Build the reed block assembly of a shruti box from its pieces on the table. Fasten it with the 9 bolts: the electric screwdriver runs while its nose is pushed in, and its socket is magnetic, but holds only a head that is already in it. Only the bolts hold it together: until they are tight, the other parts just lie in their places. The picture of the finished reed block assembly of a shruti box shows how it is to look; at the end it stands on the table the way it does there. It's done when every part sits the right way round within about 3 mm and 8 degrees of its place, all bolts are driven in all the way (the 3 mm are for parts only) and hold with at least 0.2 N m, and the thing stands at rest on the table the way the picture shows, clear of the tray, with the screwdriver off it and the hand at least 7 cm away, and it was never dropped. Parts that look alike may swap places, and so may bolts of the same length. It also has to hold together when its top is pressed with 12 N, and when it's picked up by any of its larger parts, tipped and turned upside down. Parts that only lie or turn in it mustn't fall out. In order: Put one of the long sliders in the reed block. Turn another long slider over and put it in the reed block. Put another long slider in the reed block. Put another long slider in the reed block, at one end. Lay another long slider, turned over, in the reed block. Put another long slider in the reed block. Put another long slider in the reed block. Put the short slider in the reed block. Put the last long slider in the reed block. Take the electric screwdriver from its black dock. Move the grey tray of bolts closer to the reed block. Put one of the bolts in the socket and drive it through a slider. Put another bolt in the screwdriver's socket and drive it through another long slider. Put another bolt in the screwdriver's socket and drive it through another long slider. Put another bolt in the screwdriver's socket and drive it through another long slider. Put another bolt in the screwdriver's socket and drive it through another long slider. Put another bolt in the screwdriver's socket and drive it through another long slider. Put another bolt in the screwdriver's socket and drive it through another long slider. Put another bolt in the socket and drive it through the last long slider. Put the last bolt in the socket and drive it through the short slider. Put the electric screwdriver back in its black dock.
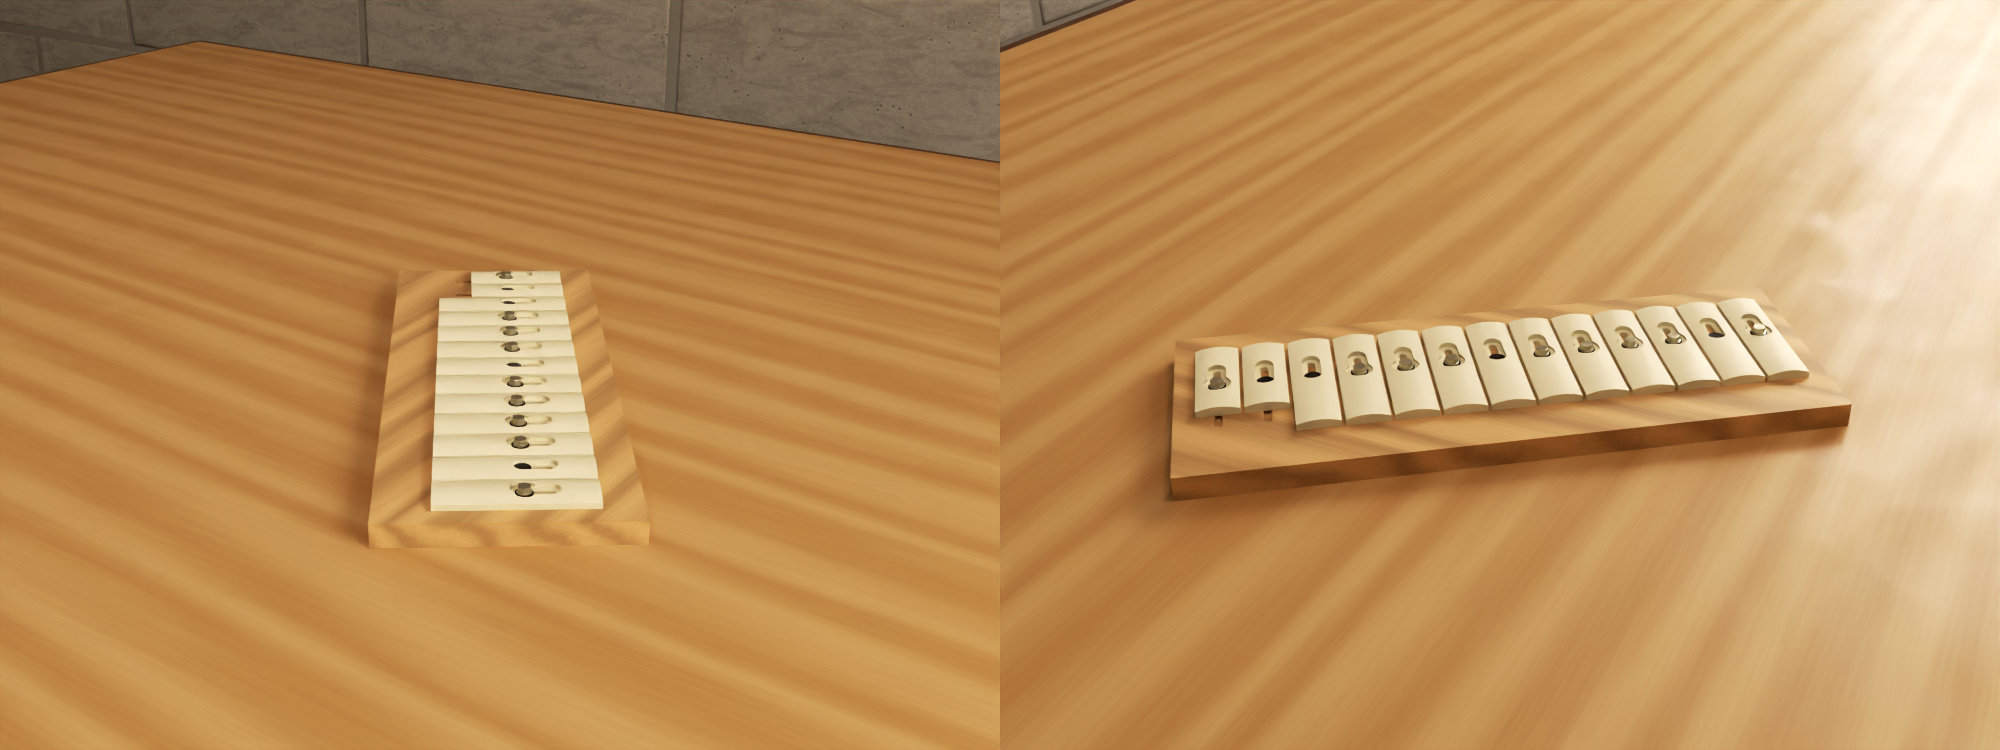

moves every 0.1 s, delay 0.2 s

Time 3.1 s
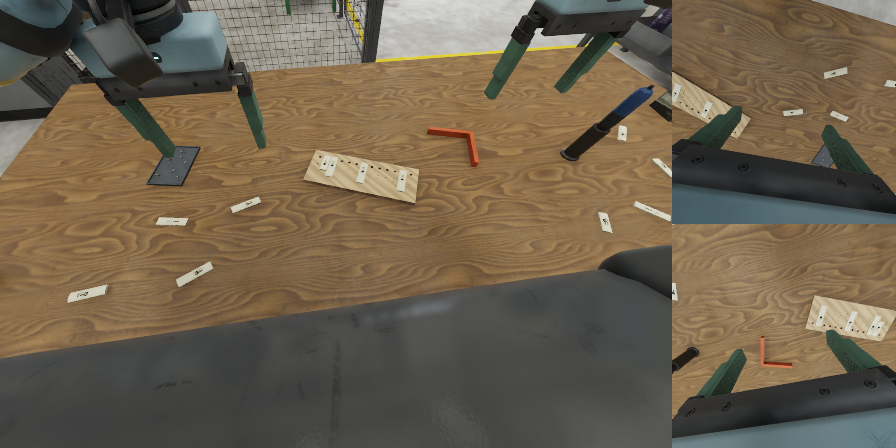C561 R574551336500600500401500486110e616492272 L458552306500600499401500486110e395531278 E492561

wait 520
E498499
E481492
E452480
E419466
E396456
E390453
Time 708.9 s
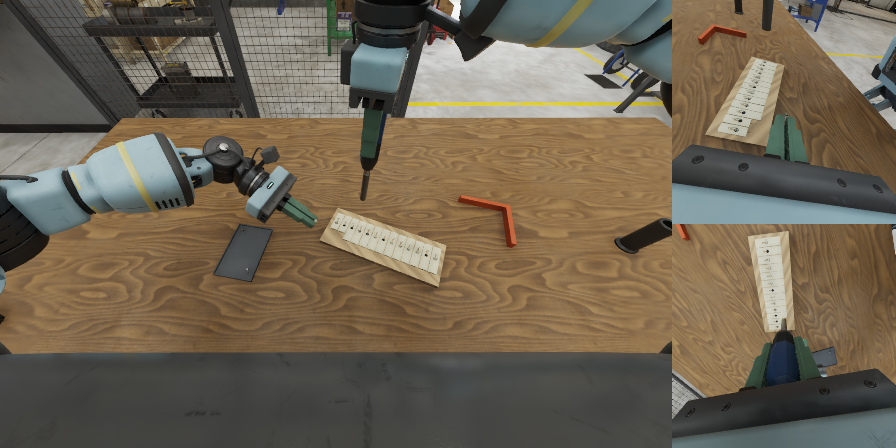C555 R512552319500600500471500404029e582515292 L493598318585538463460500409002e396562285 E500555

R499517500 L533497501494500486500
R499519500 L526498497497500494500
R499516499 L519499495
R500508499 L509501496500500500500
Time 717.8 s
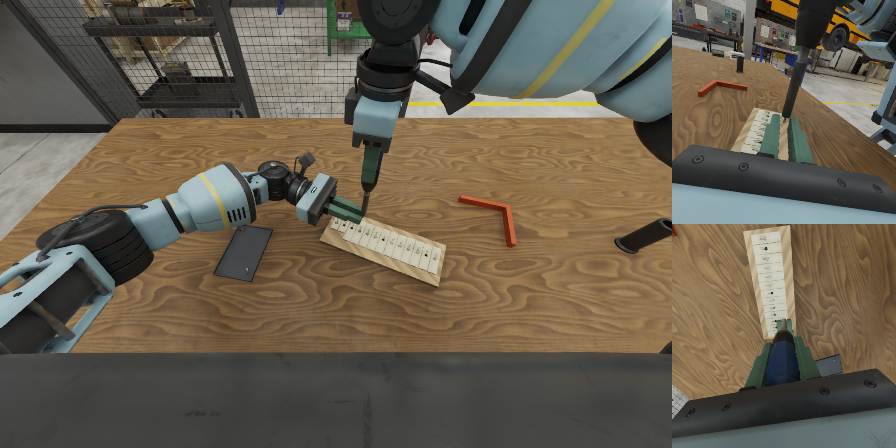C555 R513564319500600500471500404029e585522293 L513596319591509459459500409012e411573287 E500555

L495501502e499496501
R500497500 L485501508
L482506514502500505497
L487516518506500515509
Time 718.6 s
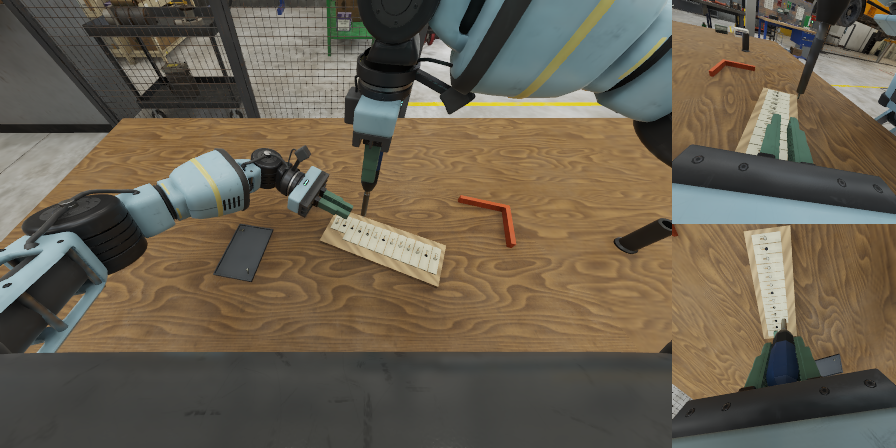C555 R514566320500600500471500404029e585524294 L507604328586534462459500409003e415564292 E500555

R507534511 L501524514508499517497
R506529508 L500519507504499509500
R504523505 L500515502
R502518502 L500509500
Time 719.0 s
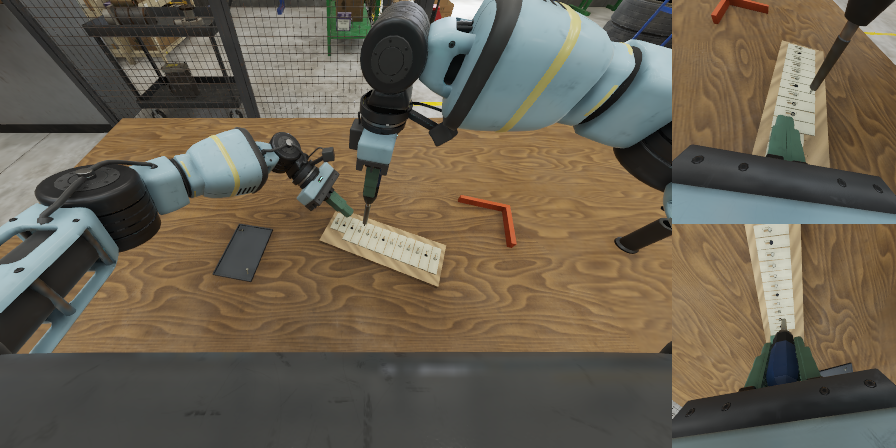C555 R516579324500600500472500404029e587530294 L508614335572562468459500409000e422558295 E500555

R500513500 L500504500
L500504500
R500500500 L500504500
hold
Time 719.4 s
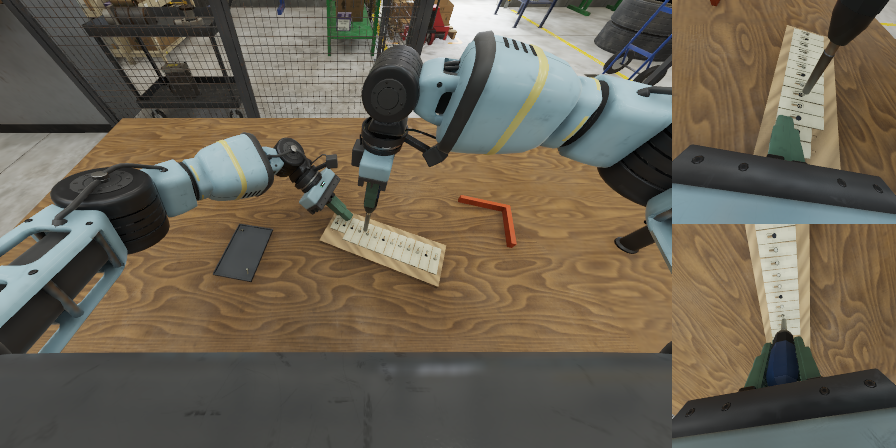C555 R517588325500600500471500404029e588535294 L508619335570564469460500408000e424560295 E500555

hold
hold
hold
hold
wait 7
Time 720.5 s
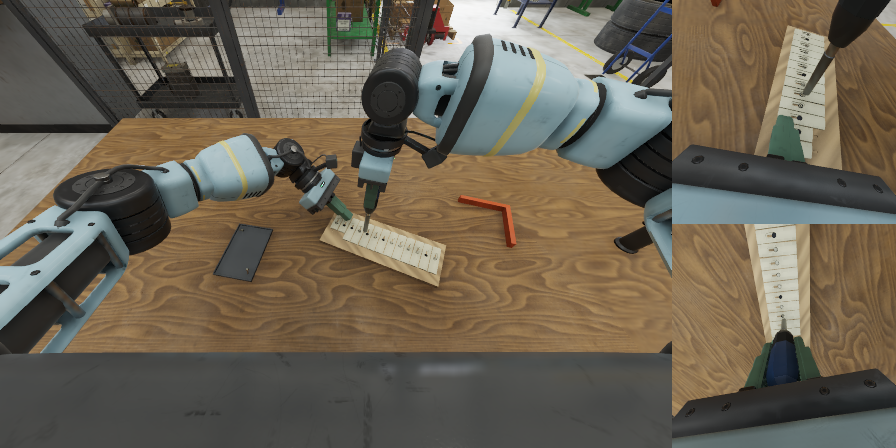C555 R517588325500600500471500404029e588535294 L508619336571563469460500408000e424560295 E500555

hold
hold
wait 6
R501500500
R504502499
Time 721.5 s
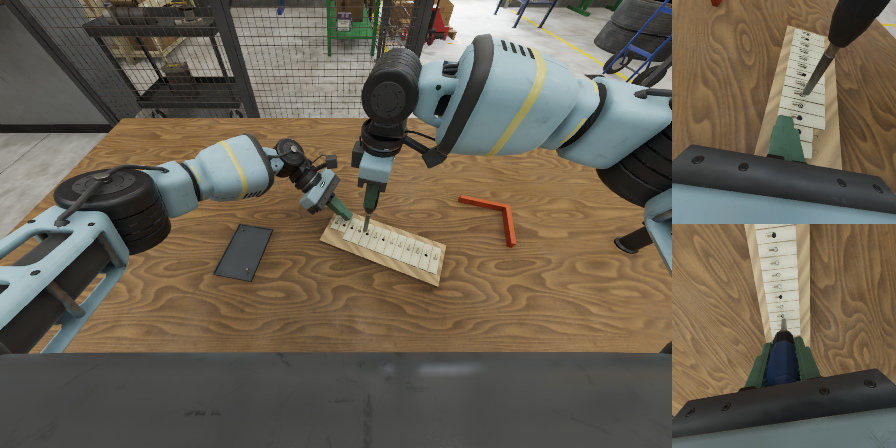C555 R517588325500600500471500404029e588535294 L508619336571563469460500408000e424560295 E500555

R505503499
R504502500
R502501501e502497499
R501502501
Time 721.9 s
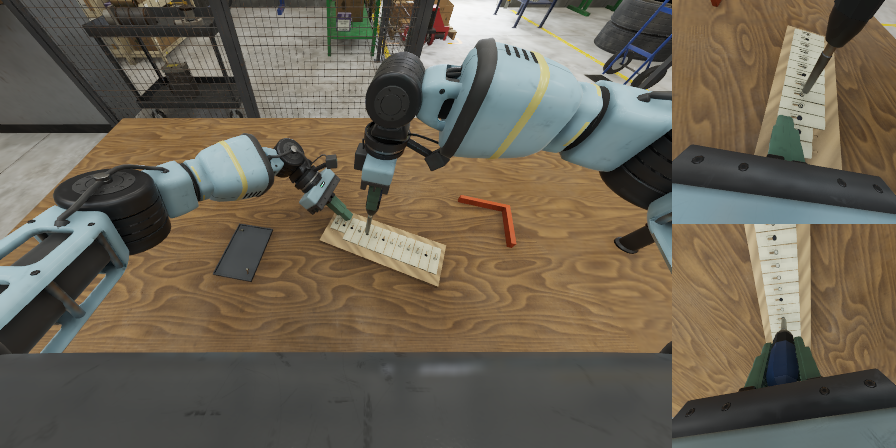C555 R519589325500600500472500404029e589535294 L508619336571563469460500408000e424560295 E500555

hold
R500501501
R500500501
hold
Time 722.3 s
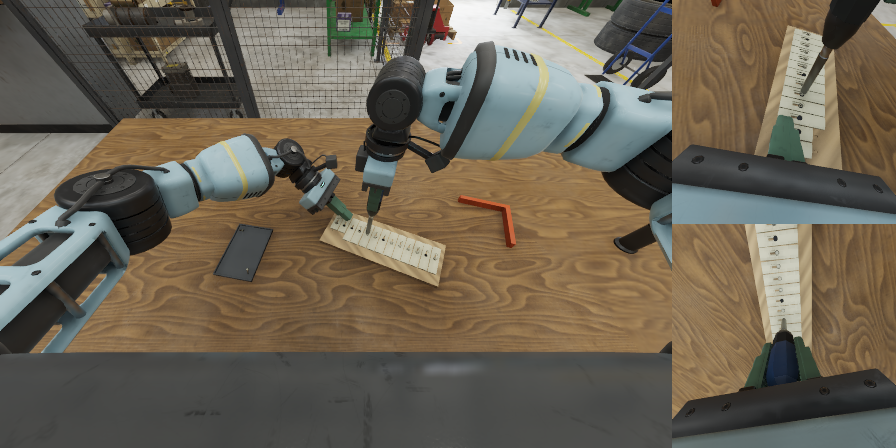C555 R519590325500600500471500404029e589535294 L508619336571563469460500408000e424560295 E500555

hold
hold
hold
hold
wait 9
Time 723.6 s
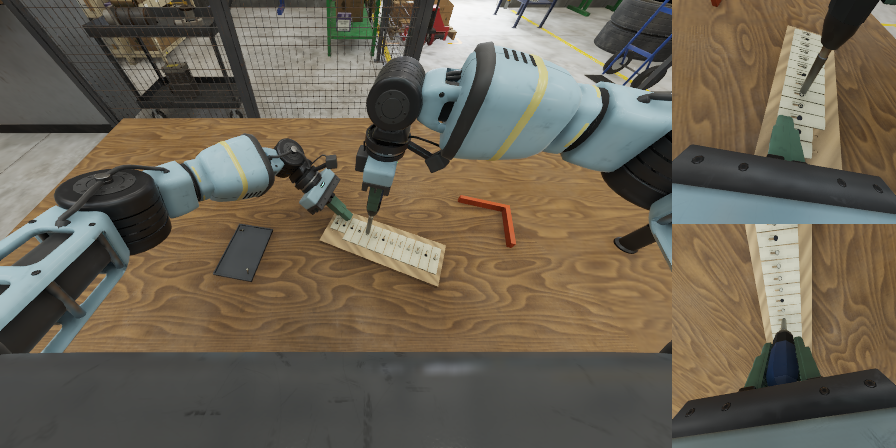C555 R519590325500600500471500404029e589535294 L508619336571563469460500408000e424560295 E500555

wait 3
R500500500
R500501500
R500502500
hold
R500501500
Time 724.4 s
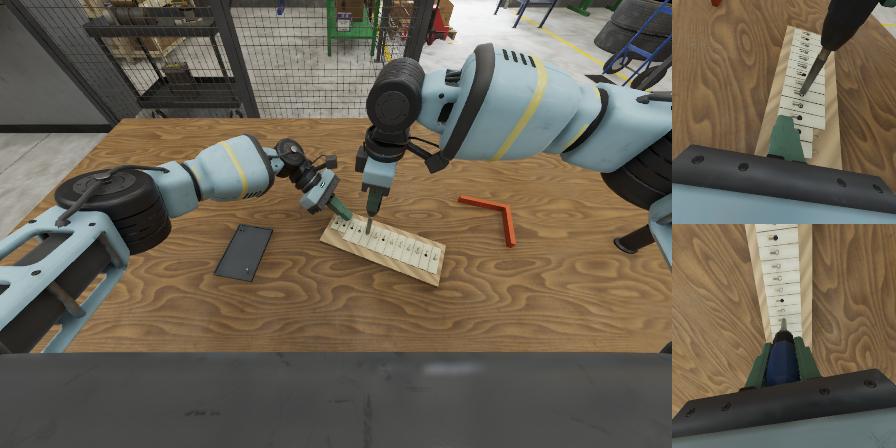C555 R519591325500600500471500404029e589535294 L508619336571563469460500408000e424560295 E500555

R500501500
R500501499
hold
R500501500500500500500
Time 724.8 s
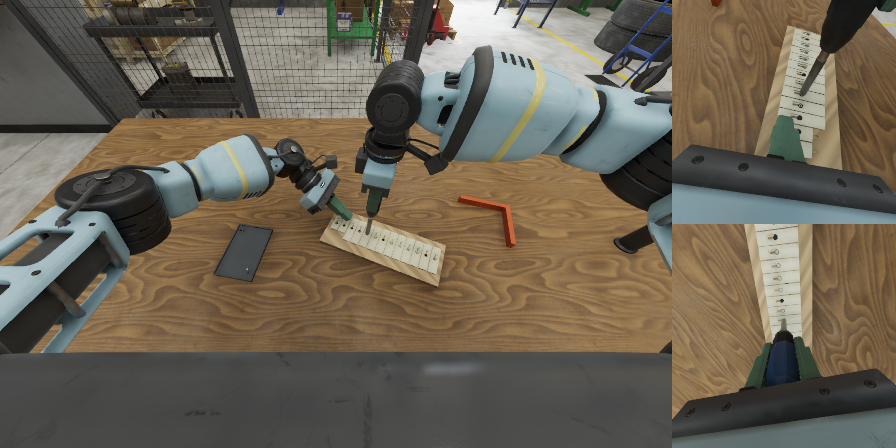C555 R519591325500600500471500404029e589536294 L508619336571563469460500408000e424561295 E500555

hold
hold
hold
hold
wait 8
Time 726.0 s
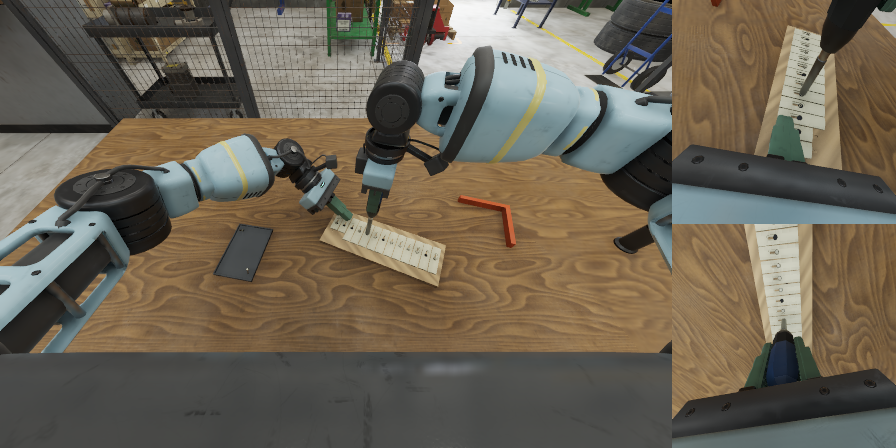C555 R519591325500600501471501404029e590536294 L508619336571563469460500408000e424561295 E500555

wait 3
R500503500
R500504500
R500504500
R500504500
hold
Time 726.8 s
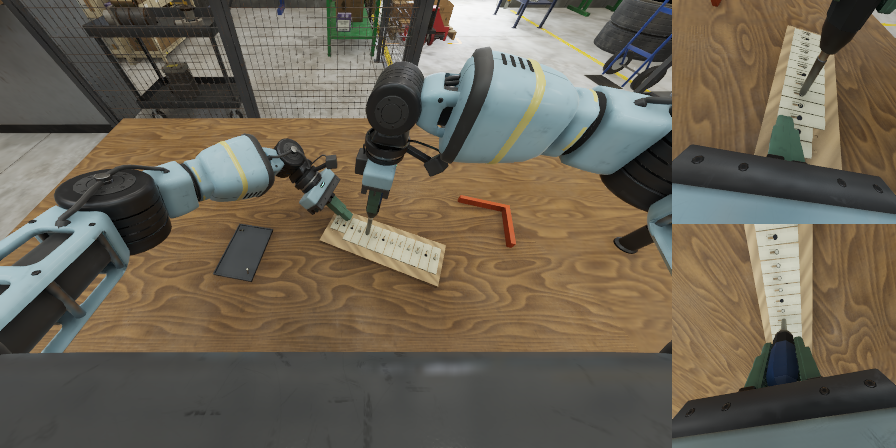C555 R519592325500600501471501404029e590536294 L508619336571563469460500408000e424561295 E500555

R500504500
R500505500
hold
hold
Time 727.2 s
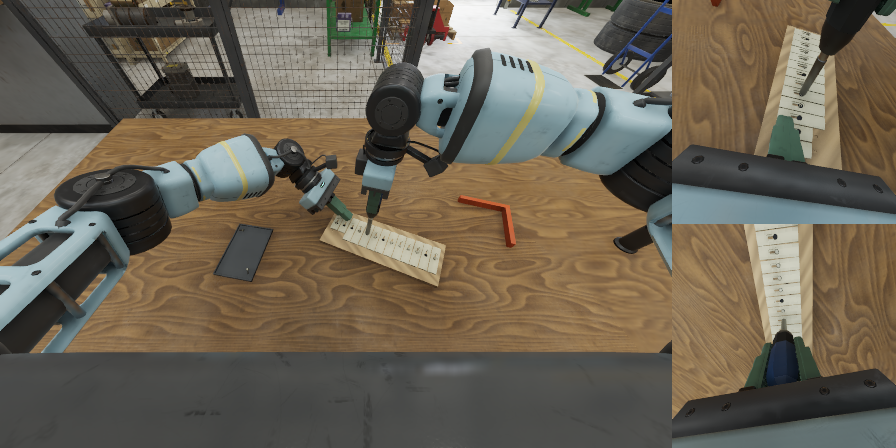C555 R519592325500600501471501404029e590536294 L508619336571563469460500408000e424561295 E500555

hold
hold
hold
R500504501e499527500
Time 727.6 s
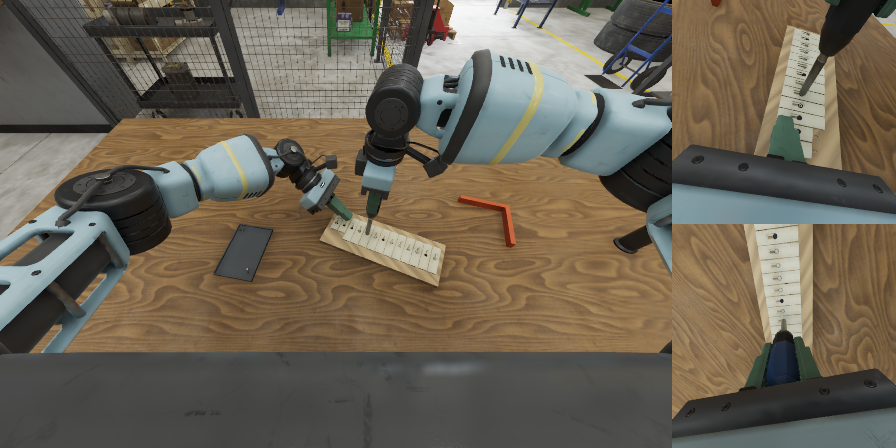C555 R519592325500600501471501404029e590536294 L508619336571563469460500408000e424561295 E500555

R500505501
hold
hold
R500504500
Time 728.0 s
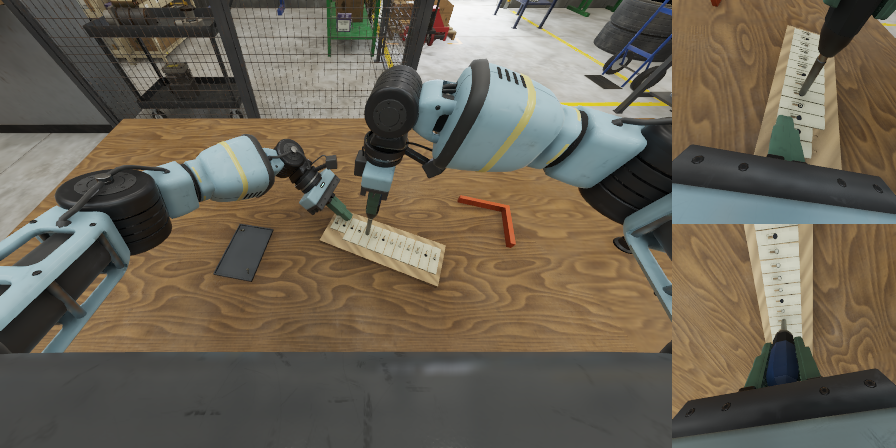C555 R519593325501600501472501404029e589543294 L508619336571563469460500408000e424561295 E500555

R500505500
hold
hold
hold
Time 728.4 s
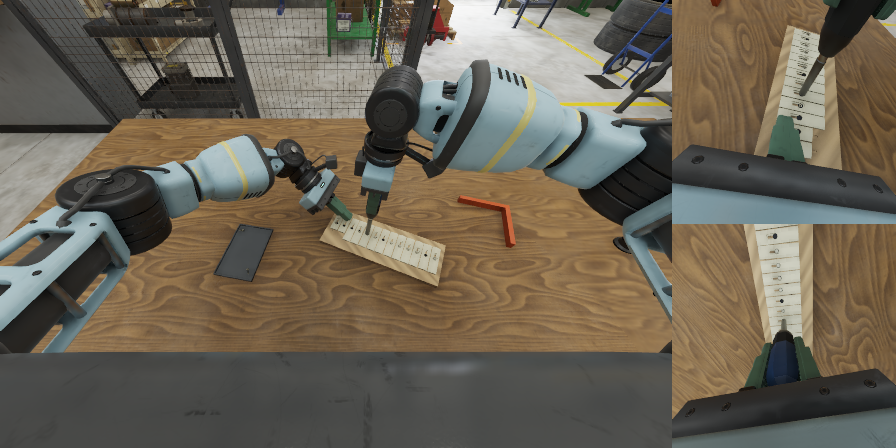C555 R519593325500600501472501404029e589543294 L508619336571563469460500408000e424561295 E500555

R500505500
hold
hold
R500505501
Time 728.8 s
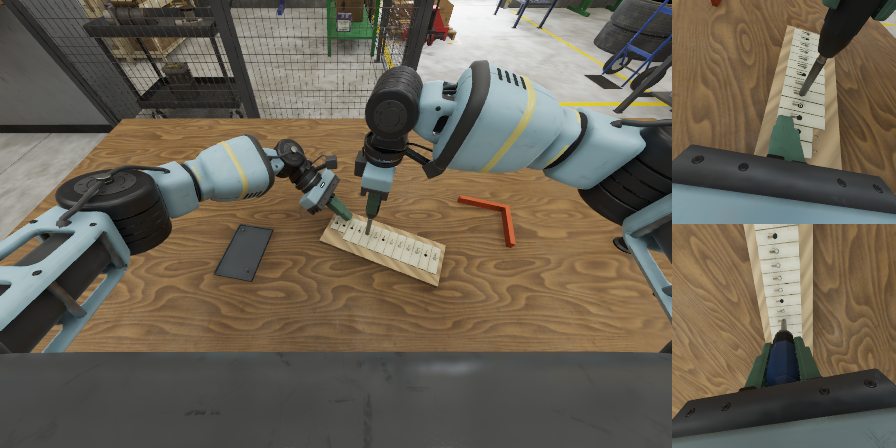C555 R519593325500600501471501404029e589543294 L508619336571563469460500408000e424561295 E500555

hold
R500505500
hold
R500506500
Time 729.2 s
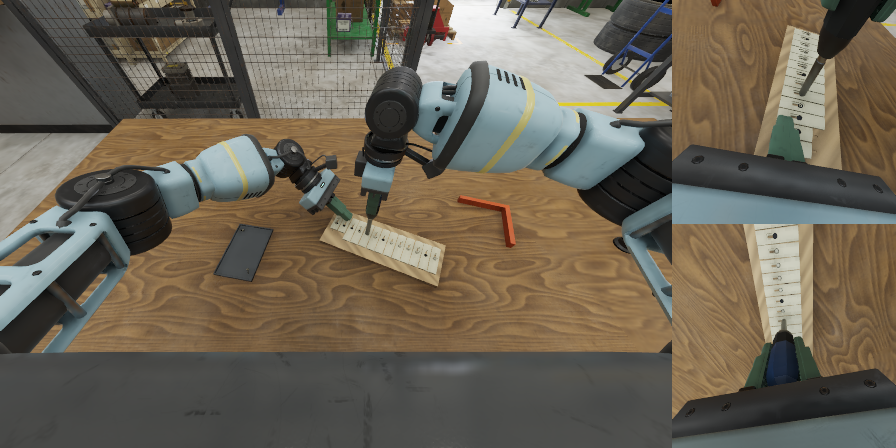C555 R519593325500600501471501404029e589543294 L508619336571563469460500408000e424561295 E500555

hold
hold
hold
hold
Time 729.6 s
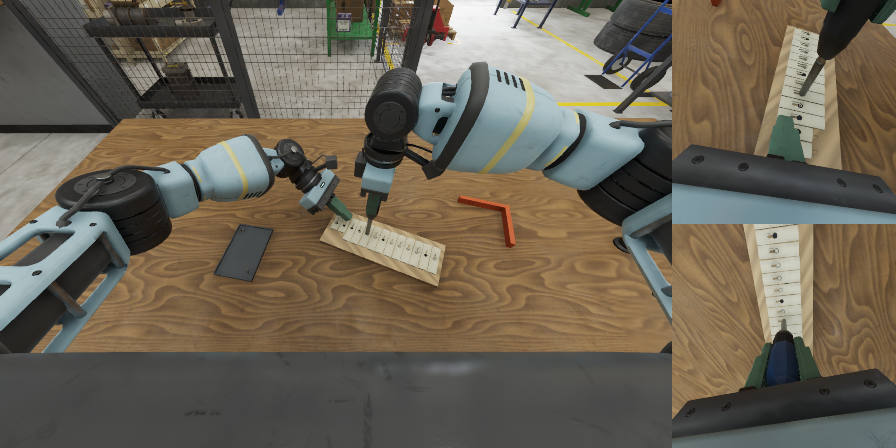C555 R519593325500600501471501404029e589543294 L508619336571563469460500408000e424561295 E500555

hold
hold
R500506500
hold
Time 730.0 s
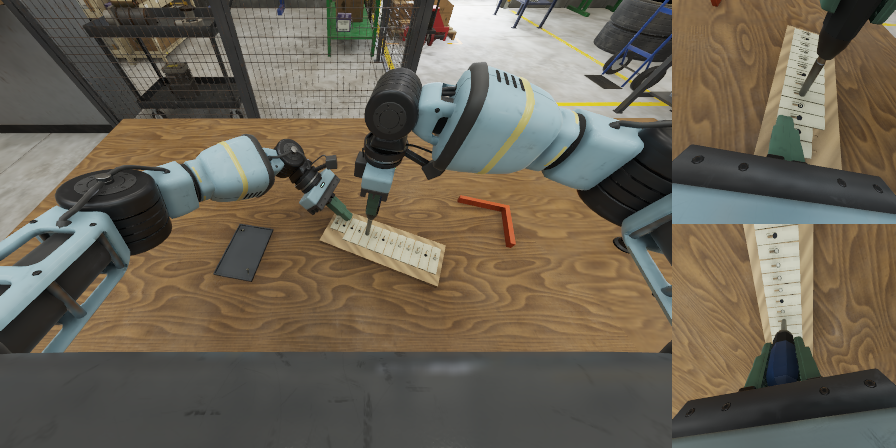C555 R519593325500600501471501404029e589543294 L508619336571563469460500408000e424561295 E500555

hold
hold
hold
hold
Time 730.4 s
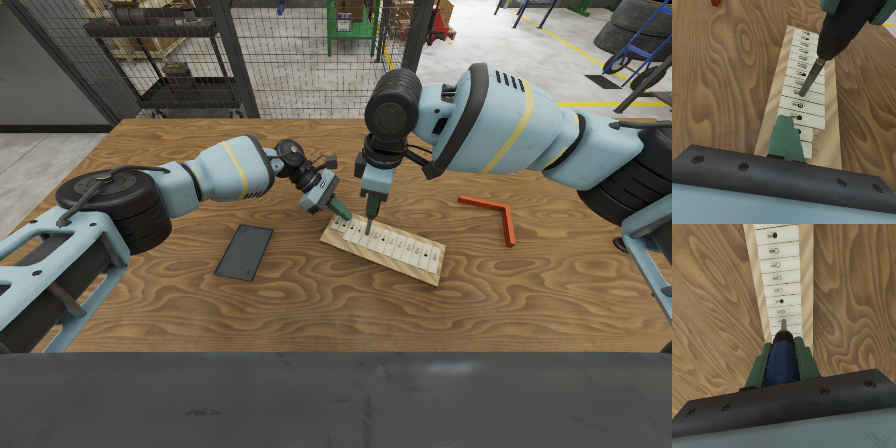C555 R519593325500600501472501404029e589543294 L508619336571563469460500408000e424561295 E500555

hold
hold
hold
hold
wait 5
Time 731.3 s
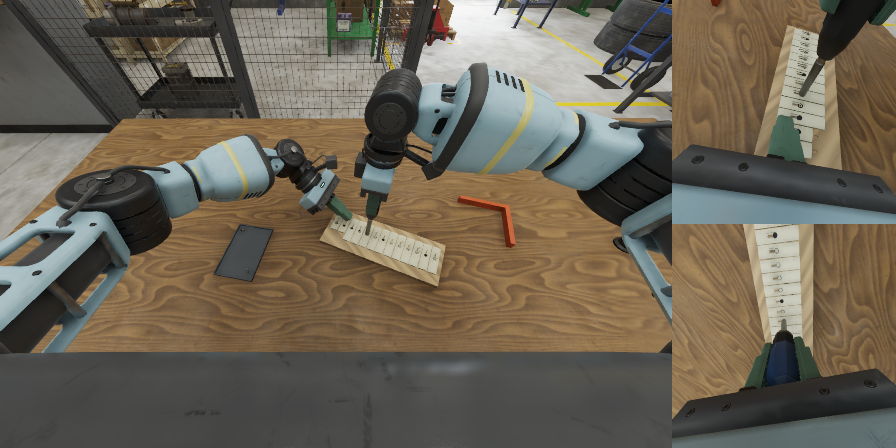C555 R519593325500600501472501404029e589543294 L508619336571563469460500408000e424561295 E500555

hold
hold
hold
hold
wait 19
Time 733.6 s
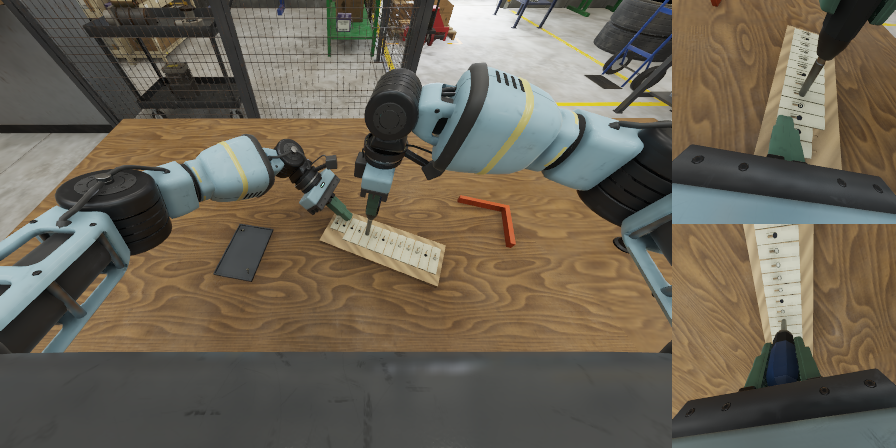C555 R519593325500600501471501404029e589543294 L508619336571563469460500408000e424561295 E500555

hold
hold
hold
hold
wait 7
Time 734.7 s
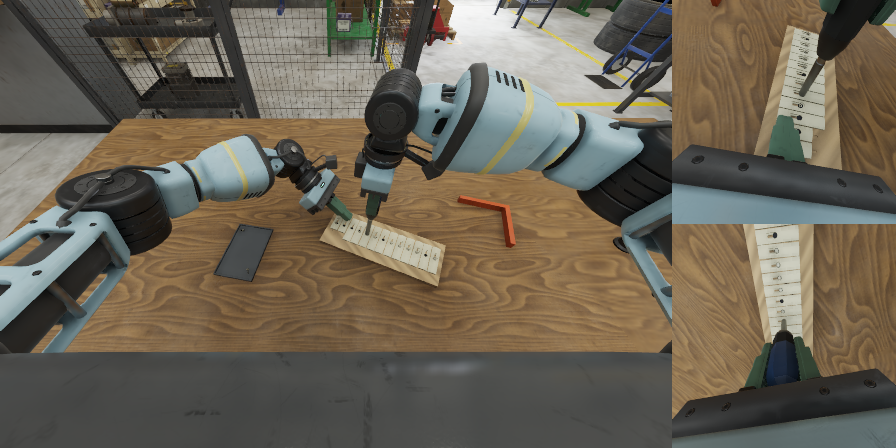C555 R519593325500600501471501404029e589543294 L508619336571563469460500408000e424561295 E500555

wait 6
R500501500
R500489500
R500477500
R498468499
R495463498 L499500498
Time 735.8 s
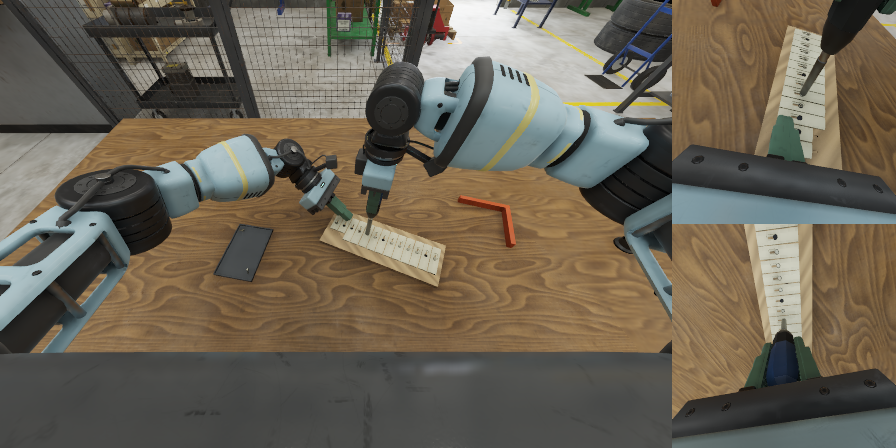C555 R519588325500600501471501404029e589541294 L508619336571563469460500408000e424561295 E500555

R494458496e494476501 L496490496498499503500
R492454493 L490481493493495508507
R488450490e489464499 L480482486483488516500e482470503
R487453490e488459497 L472489479475481523500
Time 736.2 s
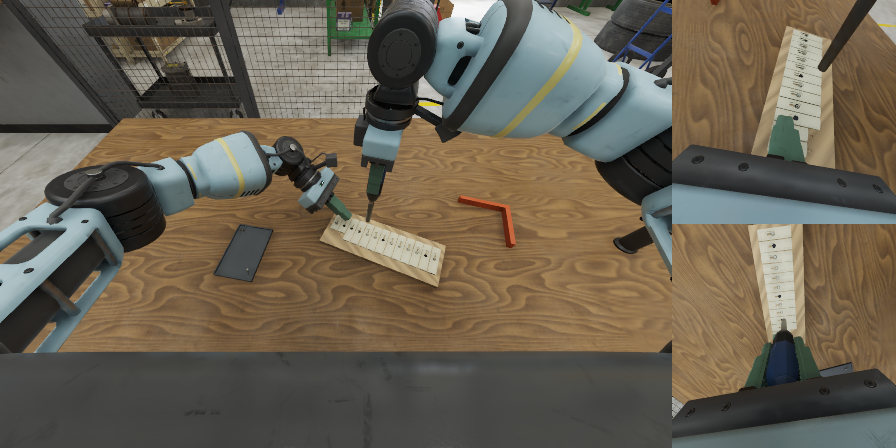C555 R517573323500600501471501404029e587535294 L507617335569565468462496408000e423559295 E500555

R489460493e490461494 L467492478475477527500e483464500
R493471496 L467492479478475529504
R497488498 L466496476480473531500
L467489481485471530500
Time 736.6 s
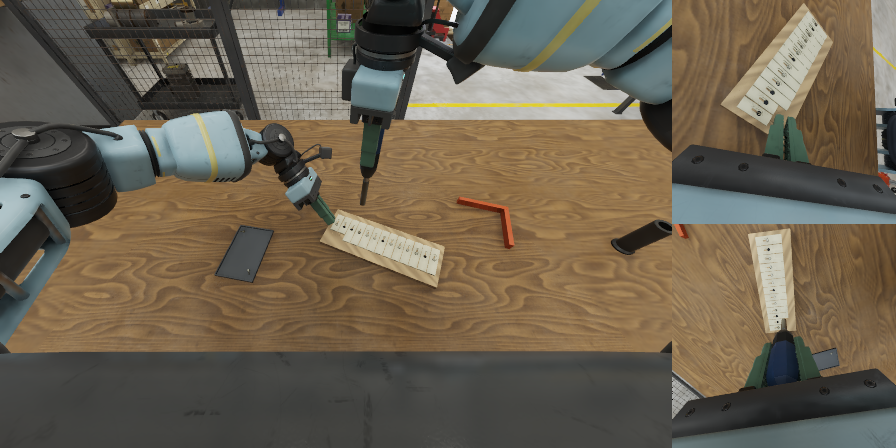C555 R512554319500600500471500404029e582517293 L492612325552577462506453412006e413541295 E500555

L465497480488469529500
L465500481492466528503
R500499500 L465502481495465526500
L466503480497464524500
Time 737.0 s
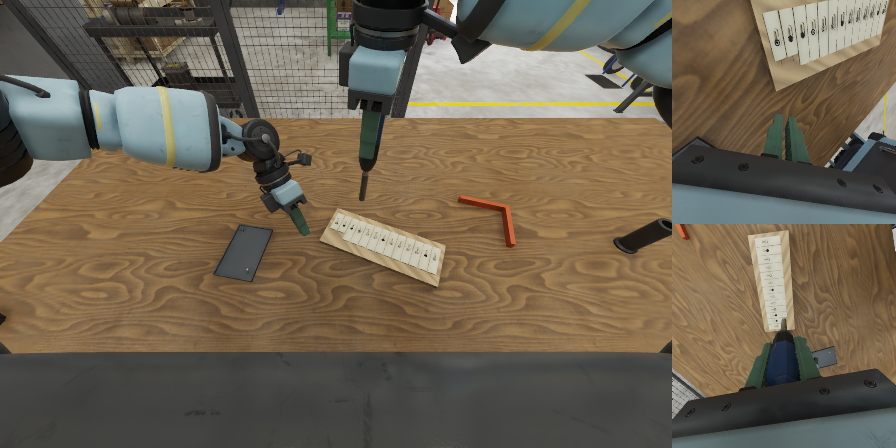C555 R511552319500600500471500404029e581516293 L477610316532589467565454439008e408522292 E500555

L467505480500462523500
L468505481502462520503e506464487
Re501497499 L471504484504466516500e494480488
L474504486505469513500e483494490
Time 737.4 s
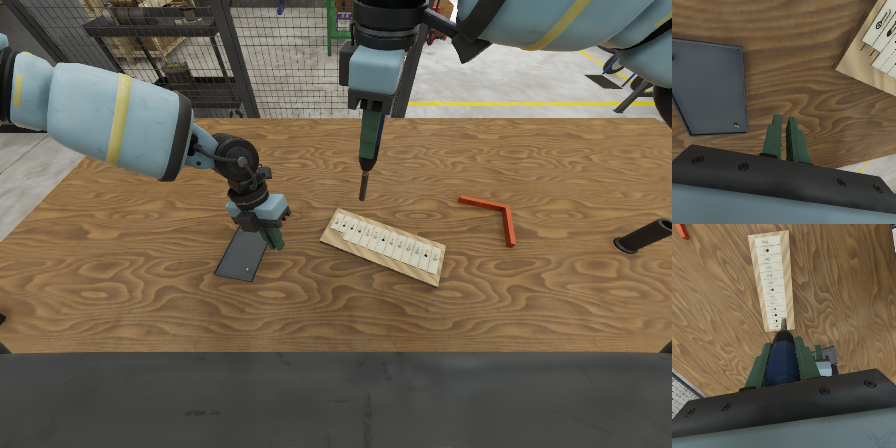C555 R511552319500600501471500404029e581516293 L464612308517596478596479481011e408509287 E500555

L477505487506470511500e480500491
L479505487508469509500e480503491
L481505489508470508500e481504492
L486509492506479506500e486511497
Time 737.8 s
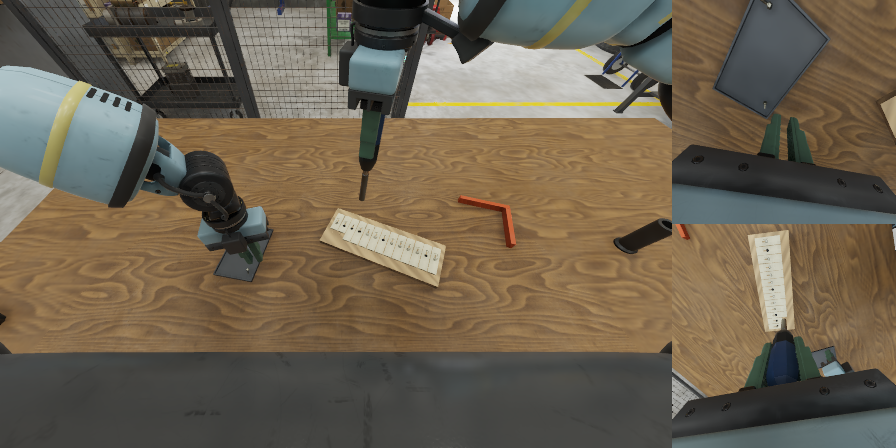C555 R511552319500600501471500404029e582515292 L453614302506600492596497527011e402504282 E500555

L493516495503490503500e490518503
L497513498
hold
hold
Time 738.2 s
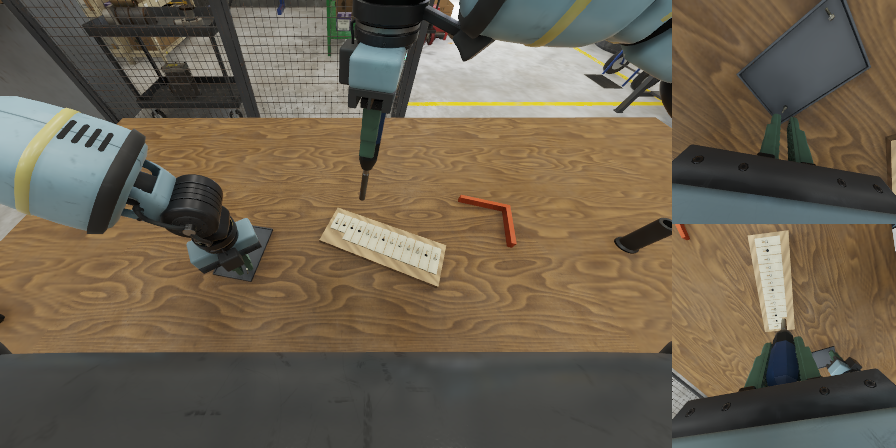C555 R511552319500600501471501404029e582515292 L447618299500600500586500551011e395509281 E500555

hold
hold
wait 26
L499502502500499500500e497505500
L496506506500495500500e491513500
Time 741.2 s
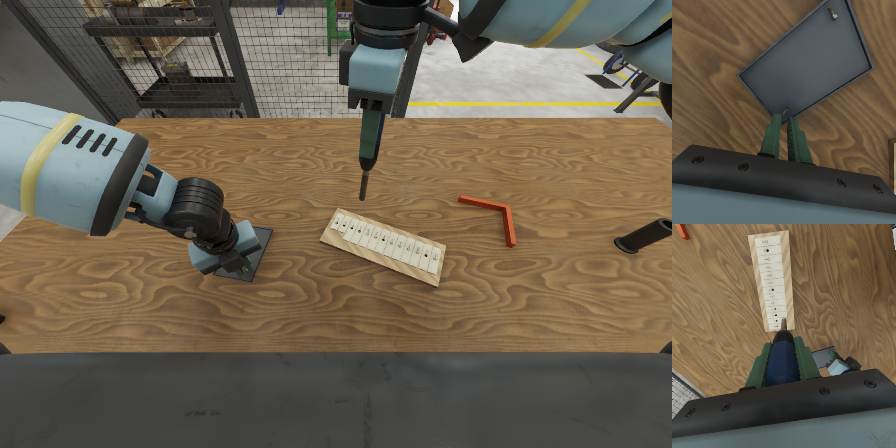C555 R511552319500600501471501404029e581515292 L447619299500600500586500551011e395509281 E500555

L494510509500493500500e489519500
L496510507500494500500e491517501
L498508503
L499506502e496510501
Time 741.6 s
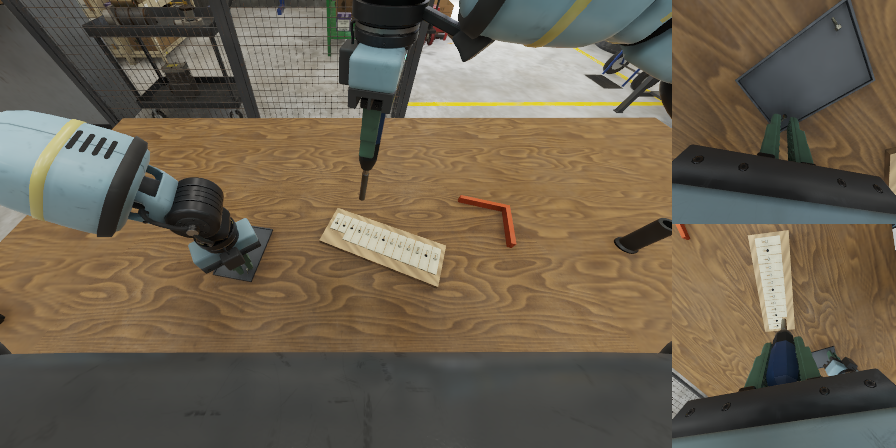C555 R511551319500600500471500404029e582515292 L445621301500600500582500557011e391515281 E500555

L500507499
L500504500
L500502500500499500500
L500501500500499500497
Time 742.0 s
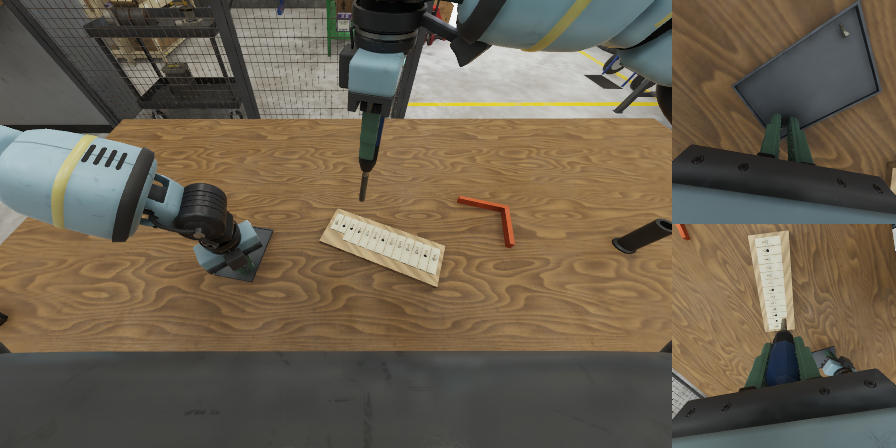C555 R511553320500600501471501404029e582515292 L445625302500600500582500558011e390520282 E500555

hold
hold
hold
L499500500e497504498
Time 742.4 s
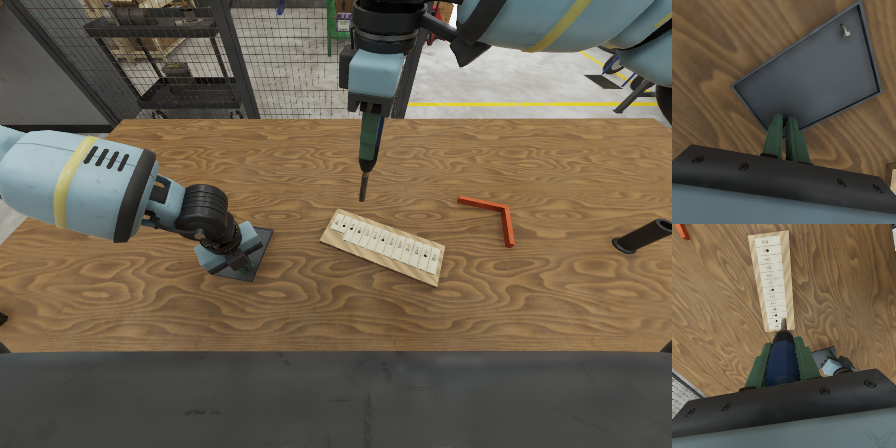C555 R511553320500600501471501404029e582515293 L445625302500600500581500559007e390520282 E500555

L496499504
L494499507e491506496
L493499509
L494501507e493507497
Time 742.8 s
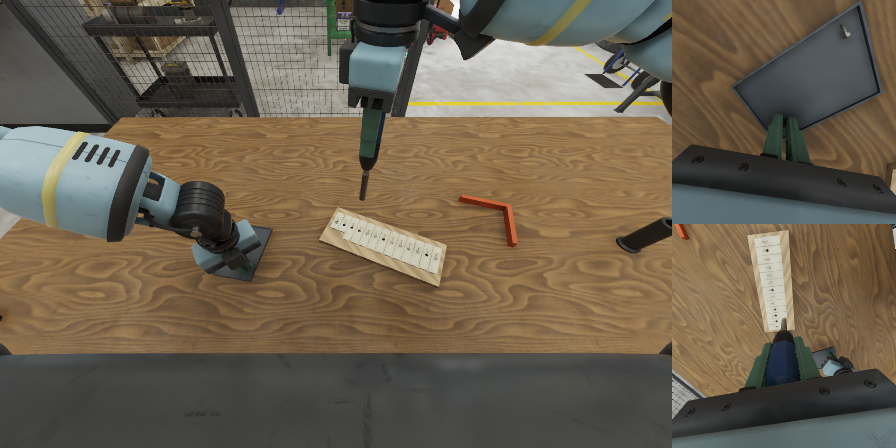C555 R511551319500600500471500404029e581515292 L445623302500600500581500559007e389519281 E500555

hold
L499499502500500500505
L500500500
hold
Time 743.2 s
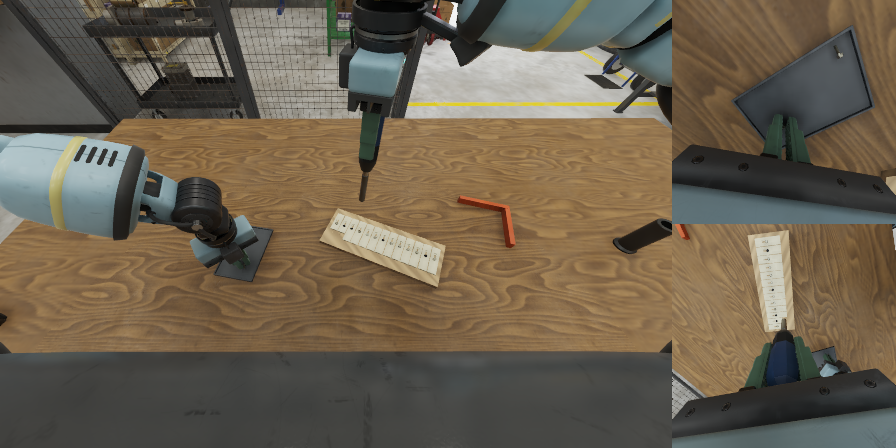C555 R511553320500600500471500404029e582515292 L442625306500600500581500559007e386523280 E500555

hold
L501498499500501500500
L501491497500504500500e494502495
Re500501500 L502486494500507500500e489505492
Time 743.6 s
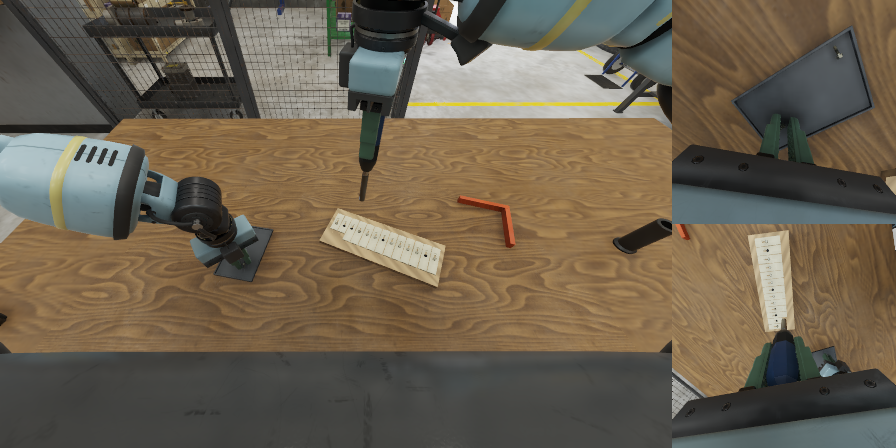C555 R511552320500600501471501404029e582515292 L442625306500600500581500558012e386523280 E500555

L504487491500511500500e489506493
L506490491501513500500e494505496
L504498493500508500500
hold
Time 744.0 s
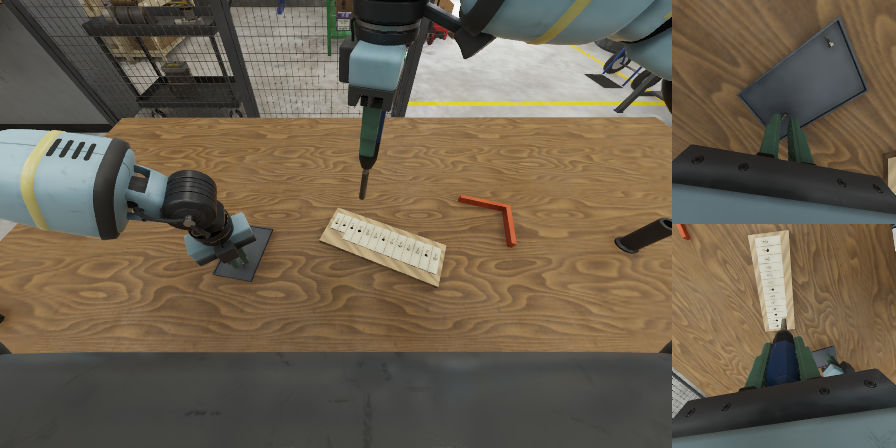C555 R511551319500600501471501404029e582515292 L444619303500600500588500547012e382525277 E500555

hold
hold
hold
hold
hold
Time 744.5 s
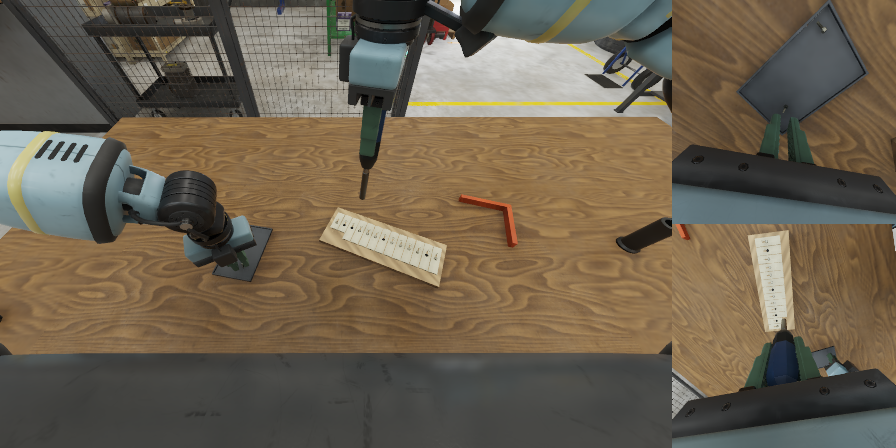C555 R511551319500600501471501404029e581514292 L445618301500600500590500543012e382524277 E500555

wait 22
L500501500500501500497
L499506500500508500500e496512499
L498512499500514500500e493523498
Re501499500 L498514499500510500500
L499510499e497514499
